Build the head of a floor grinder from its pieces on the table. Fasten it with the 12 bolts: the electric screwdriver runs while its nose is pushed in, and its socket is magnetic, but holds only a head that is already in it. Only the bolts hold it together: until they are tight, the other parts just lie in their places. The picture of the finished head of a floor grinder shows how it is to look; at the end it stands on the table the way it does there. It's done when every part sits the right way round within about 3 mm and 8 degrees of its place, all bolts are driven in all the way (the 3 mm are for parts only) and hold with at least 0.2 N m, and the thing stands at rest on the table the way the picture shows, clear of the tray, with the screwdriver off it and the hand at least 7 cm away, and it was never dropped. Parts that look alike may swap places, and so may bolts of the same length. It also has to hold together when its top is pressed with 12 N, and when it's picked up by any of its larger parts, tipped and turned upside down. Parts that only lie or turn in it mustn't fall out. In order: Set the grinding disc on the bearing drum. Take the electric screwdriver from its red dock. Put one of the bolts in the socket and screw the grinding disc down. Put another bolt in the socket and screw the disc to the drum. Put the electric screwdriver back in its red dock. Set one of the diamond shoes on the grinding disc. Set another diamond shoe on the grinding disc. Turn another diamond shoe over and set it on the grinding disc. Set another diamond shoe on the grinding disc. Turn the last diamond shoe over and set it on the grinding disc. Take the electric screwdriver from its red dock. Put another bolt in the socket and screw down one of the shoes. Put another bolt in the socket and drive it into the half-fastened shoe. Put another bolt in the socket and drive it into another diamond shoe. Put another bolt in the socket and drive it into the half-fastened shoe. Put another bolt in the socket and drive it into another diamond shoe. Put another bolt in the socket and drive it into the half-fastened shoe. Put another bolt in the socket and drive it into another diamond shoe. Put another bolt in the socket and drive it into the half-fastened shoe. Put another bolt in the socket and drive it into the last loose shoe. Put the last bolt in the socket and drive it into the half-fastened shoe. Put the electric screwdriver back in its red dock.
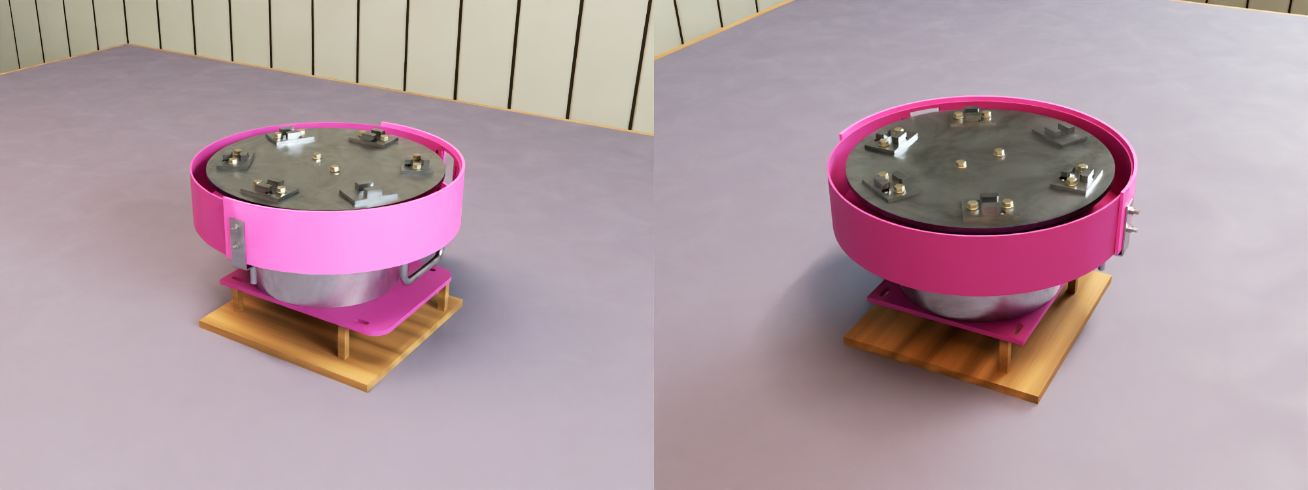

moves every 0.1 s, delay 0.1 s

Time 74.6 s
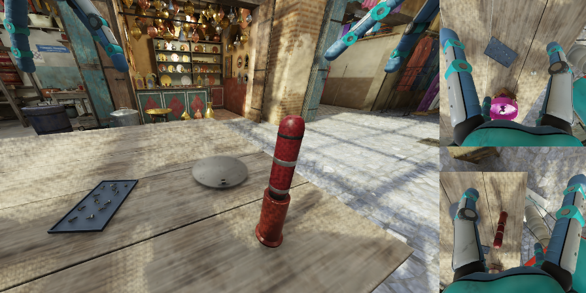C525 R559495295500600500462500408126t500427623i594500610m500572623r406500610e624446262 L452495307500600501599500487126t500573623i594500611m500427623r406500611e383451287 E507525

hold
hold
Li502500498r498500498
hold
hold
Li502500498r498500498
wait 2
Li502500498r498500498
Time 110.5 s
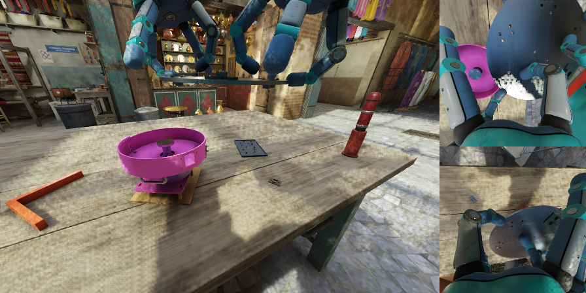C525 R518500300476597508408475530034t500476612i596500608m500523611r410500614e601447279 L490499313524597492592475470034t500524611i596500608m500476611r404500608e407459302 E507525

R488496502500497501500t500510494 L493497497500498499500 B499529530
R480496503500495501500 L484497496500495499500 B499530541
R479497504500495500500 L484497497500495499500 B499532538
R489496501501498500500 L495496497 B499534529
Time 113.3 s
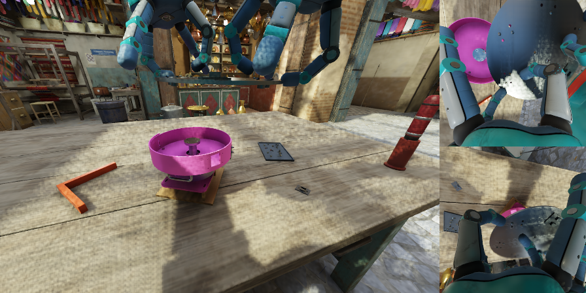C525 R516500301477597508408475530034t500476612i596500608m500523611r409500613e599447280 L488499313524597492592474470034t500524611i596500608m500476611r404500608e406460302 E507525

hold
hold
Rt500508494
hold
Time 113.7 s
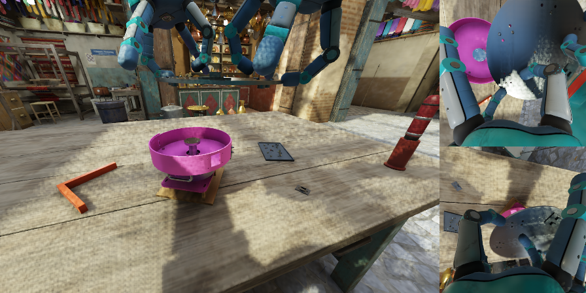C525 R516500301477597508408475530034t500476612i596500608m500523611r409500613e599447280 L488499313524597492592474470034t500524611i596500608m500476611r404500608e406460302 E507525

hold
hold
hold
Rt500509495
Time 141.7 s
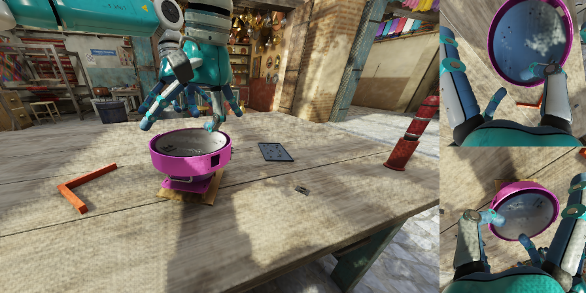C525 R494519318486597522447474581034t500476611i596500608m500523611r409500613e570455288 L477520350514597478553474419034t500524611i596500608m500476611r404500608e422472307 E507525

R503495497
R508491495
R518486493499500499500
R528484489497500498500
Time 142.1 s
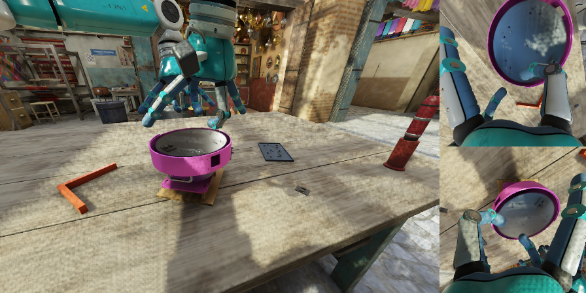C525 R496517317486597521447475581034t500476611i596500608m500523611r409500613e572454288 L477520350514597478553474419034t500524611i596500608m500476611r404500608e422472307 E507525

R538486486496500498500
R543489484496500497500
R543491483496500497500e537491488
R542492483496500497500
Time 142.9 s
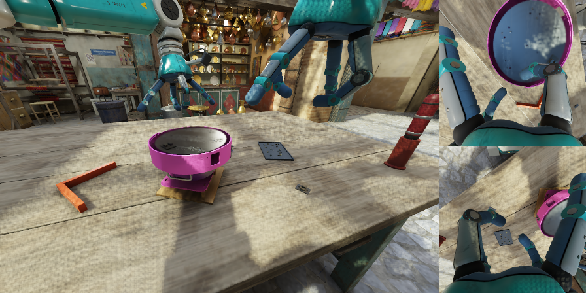C525 R534507304494599510446488583034t500476611i596500608m500523611r409500613e603446278 L477519350514597478553474419034t500524611i596500608m500476611r404500608e422472307 E507525

R545491484496500497500
R545490485496500497500
R542491486496500497500
R538492488496500497500
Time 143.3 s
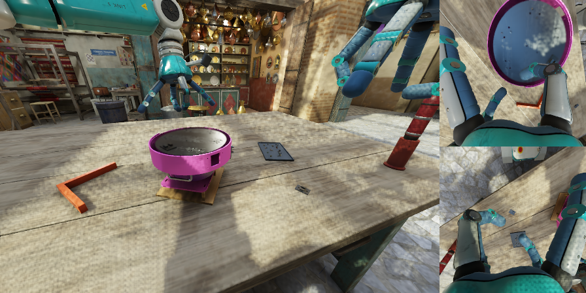C525 R556504296498600503445496583034t500476611i596500608m500523611r409500613e622445263 L477520350514597478553474419034t500524611i596500608m500476611r404500608e422472307 E507525

R527493491497500498500
R516495494498500499500
R507497497
hold
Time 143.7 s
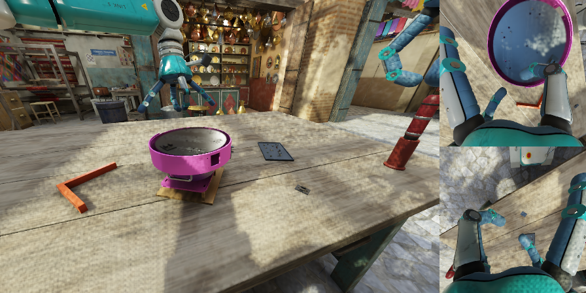C525 R564502294500600500445500583034t500476611i596500608m500523611r409500613e627445258 L477520350514597478553474419034t500524611i596500608m500476611r404500608e422472307 E507525

hold
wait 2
R499495498 L501495499
R499488498e502502503 L501488499e501490499
R500480498e503502505 L500480499e501481498
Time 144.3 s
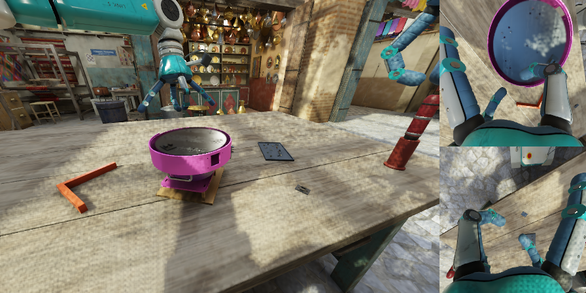C525 R564501293500600500445500583034t500476611i596500608m500523611r409500613e627445258 L477519350514597478553474419034t500524611i596500608m500476611r404500608e422471307 E507525

R500475499e503497505 L500474499e501476498
R500474499 L500474499e502475498
R500474499e501493504 L500475499e502475498
R500477499 L500478499
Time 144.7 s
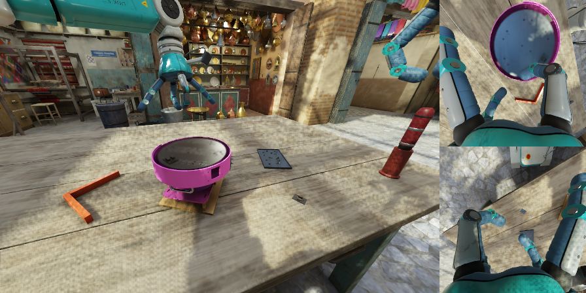C525 R564501294500600500445500583034t500476611i596500608m500523611r409500613e628451259 L477518350514597478553474419034t500524611i596500608m500476611r404500608e423471307 E507525

R500485499e500502506 L500484499e501486499
Re500508506 L500493499
Le500497499
hold
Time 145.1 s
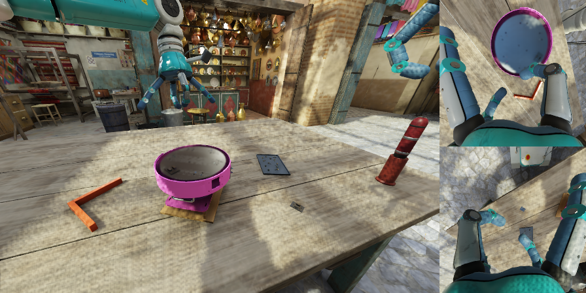C525 R564501294500600500445500584034t500476611i596500608m500523611r409500613e628459261 L477519350514597478553474419034t500524611i596500608m500476611r404500608e423471306 E507525

hold
hold
hold
hold
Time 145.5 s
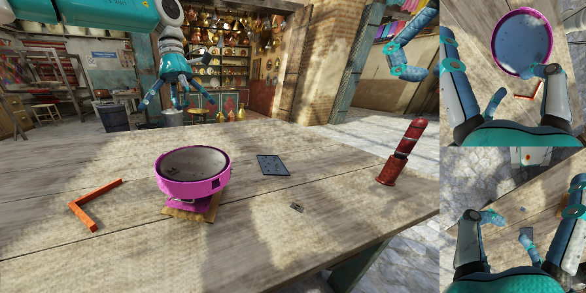C525 R564501294500600500445500584034t500476611i596500608m500523611r409500613e628460261 L477519350514597478553474419034t500524611i596500608m500476611r404500608e423471306 E507525

hold
hold
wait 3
L499495498
L499489496
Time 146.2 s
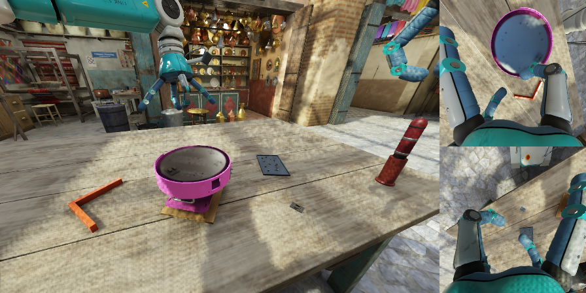C525 R564501294500600500445500584034t500476611i596500608m500523611r409500613e628460261 L477518350514597478553474419034t500524611i596500608m500476611r404500608e423471306 E507525

L496484487502499501500
L492483475504499502500
L485486463505500503500
L480490454506500504500
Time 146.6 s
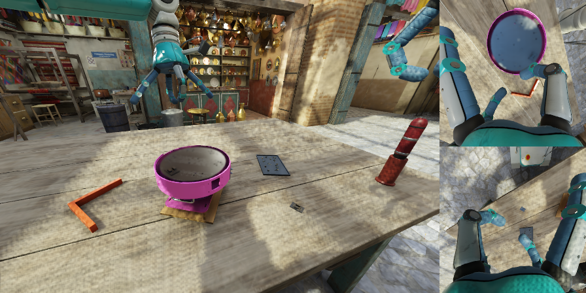C525 R564501294500600500445500584034t500476611i596500608m500523611r409500613e628460261 L475513344513597481554478419034t500524611i596500608m500476611r404500608e416468305 E507525

L478494450507500505500
L477497447508500505500
L480497449507500505500
L483496452506500505500
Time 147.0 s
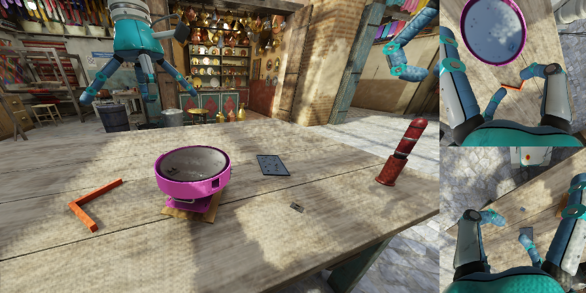C525 R564501294500600500445500584034t500476611i596500608m500523611r409500613e628460261 L466511324506600493555491417034t500524611i596500608m500476611r404500608e397465298 E507525

L486496463504500503500
L489497477502500502500
L494498489501500501500
L498498496
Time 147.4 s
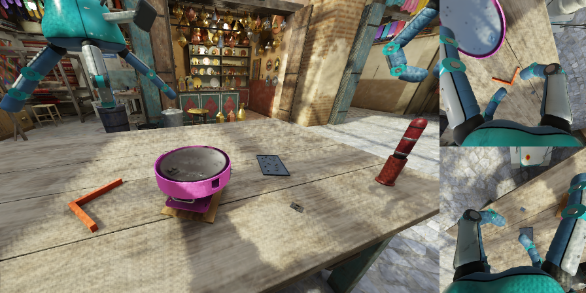C525 R564501294500600500445500584034t500476611i596500608m500523611r409500613e628460261 L459510308501600501555500416034t500524611i596500608m500476611r404500608e388462293 E507525

hold
hold
hold
hold
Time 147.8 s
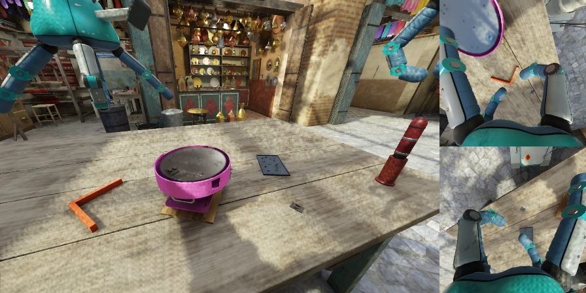C525 R564501294500600500445500584034t500476611i596500608m500523611r409500613e628460261 L459510307501600501555500416034t500524611i596500608m500476611r404500608e388462292 E507525

B500500499
R501498499 L501498500 B500500495
R504498496500501500500 L504498501500502500500 B500500486
R508498492500503500500 L509498503500503501500 B500500475
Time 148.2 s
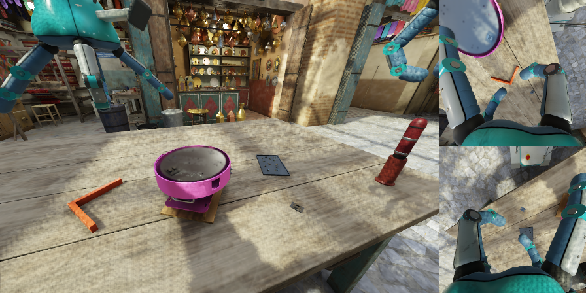C525 R564501294500600500445500584034t500476611i596500608m500523611r409500613e628460261 L459510307501600501555500416034t500524611i596500608m500476611r404500608e388462292 E507525

R512499489500504500500 L514498503500504501500 B500499465
R514499489500504500500 L516499504500504500500 B500498457
R513499491500504500500 L516499505500504500500 B500497450
R512498491500504500500 L516499504501504500500 B500496442
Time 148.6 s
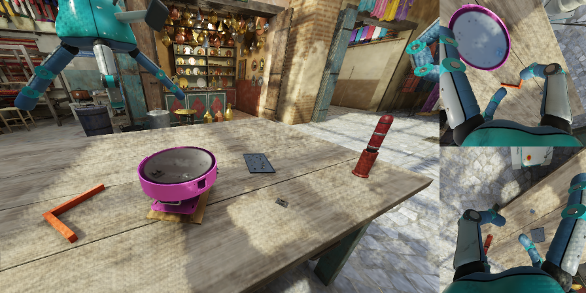C525 R569501290500600500449500586034t500476611i596500608m500523611r409500613e632459256 L464510309500600500550500413034t500524611i596500608m500476611r404500608e393463296 E507525

R512498490500503500500 L515498502501503500500 B501494438
R511499491500503500500 L513498501500503499500 B501492433
R510499493500503500500 L512499502 B500489429
R510498494500502500500 L512499501500502500500e511497504 B500487425
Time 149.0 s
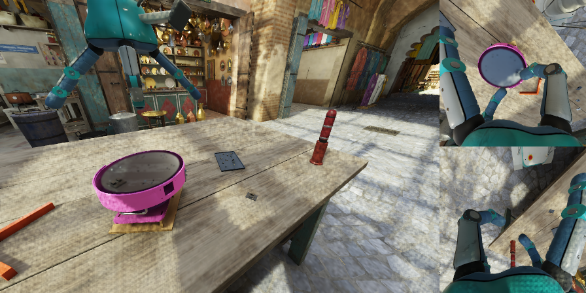C525 R575501286500600500455500589034t500476611i596500608m500523611r409500613e637458244 L471510311500600501545500411034t500524611i596500608m500476611r404500608e403463303 E507525

R509498494500501500500e506497488 L511498499 B501484424
R509499495500501500500 L510498500500501500500 B501482424
R506498498 L506498500 B501479428
R503499500 L502500497 B501476431
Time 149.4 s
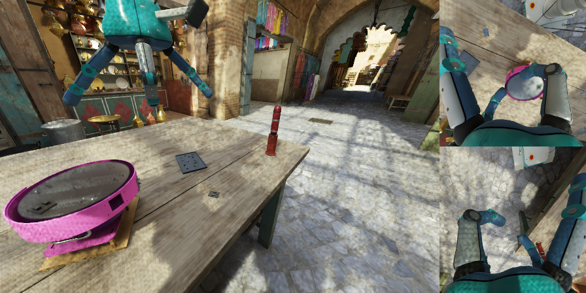C525 R578501284500600500456500590034t500476611i596500608m500523611r409500613e638457244 L475509311500600501544501410034t500524611i596500608m500476611r404500608e404461301 E507525

R503498503500499500500 L501498497500499500500 B501474436
R502499504500498500500 L500498497500498500500 B500471440
R500499504500498500500 L498498497500498500500 B499469446
R499499504500498500500 L497499497500498500500 B499467451
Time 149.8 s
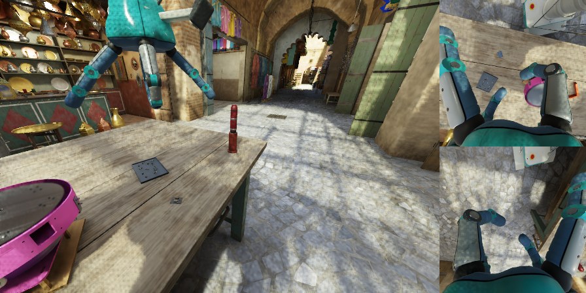C525 R580501285500600500455500589034t500476611i596500608m500523611r409500613e639457244 L476510310500600500545500411034t500524611i596500608m500476611r404500608e405461301 E507525

R499498504500498500500 L497499497500498500500 B499465456
R499499506500497500500 L497499497500497500500 B498463466
R495498508500496499500 L493499495500496500500 B498461474
R493498507500497499500 L491498494501497500500 B497460480
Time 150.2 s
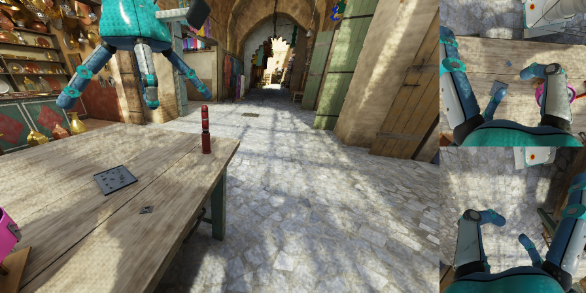C525 R579501287500600500452500588034t500476611i596500608m500523611r409500613e638458245 L475510309500600500548500412034t500524611i596500608m500476611r404500608e403461300 E507525

R494498507500497500500 L492498495501497500500 B497458492
R492498509500496500500 L490498495500496500500
R492498507500496500500 L490498495500496500500 B501457501
R494498504 L492498495500497500500 B508457503
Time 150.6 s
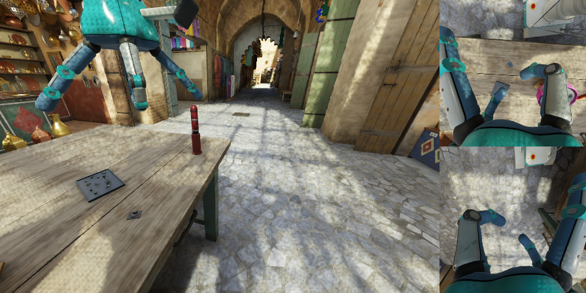C525 R576500291500600500447500585034t500476611i596500608m500523611r409500613e635459250 L471510307500600501553501415034t500524611i596500608m500476611r404500608e399461299 E507525

R496500506500498500500 L495499499499498500500 B518457513
R493500510500497500500 L492500500499498500500 B526457519
R492499510500497500500 L491500499500498500500 B534458520
R494498504 L493498497500498500500 B542459521
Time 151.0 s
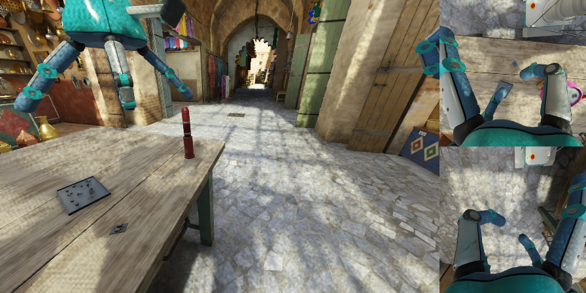C525 R574501293500600500444500583034t500476611i596500608m500523611r409500613e633459254 L467510305500600501556501417034t500524611i596500608m500476611r404500608e396460297 E507525

R497499502 L497498499 B548460522
R497499502 L498499500 B554461522
R497499502500499500500 L497499501 B558462522
R497498500 B561463522
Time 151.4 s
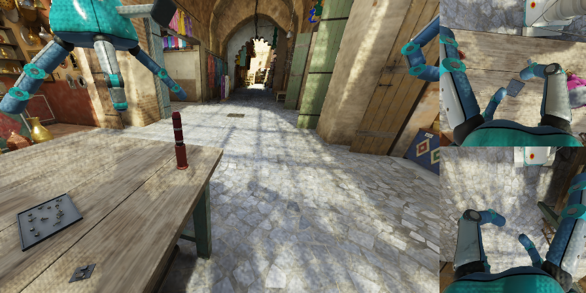C525 R572501295500600500442500582034t500476611i596500608m500523611r409500613e631460257 L465510305500600501557501418034t500524611i596500608m500476611r404500608e394460296 E507525

R498498499 L498498499 B563464521
R498498499 L498498499 B564465521
R497498499 L497498499 B564467522
R497499500 L497499499 B562468522
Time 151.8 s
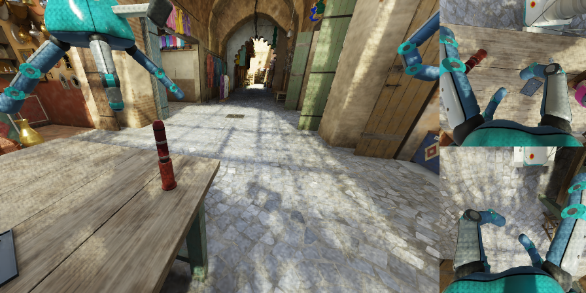C525 R571501295500600500442500581034t500476611i596500608m500523611r409500613e631460258 L464510305500600501557501418034t500524611i596500608m500476611r404500608e393460295 E507525

R497498498 L497499498 B559469522
R498498498 L497499499 B554470522
R497498498 L497498498 B548470523
R497499499 L497498498500499500500 B541471523
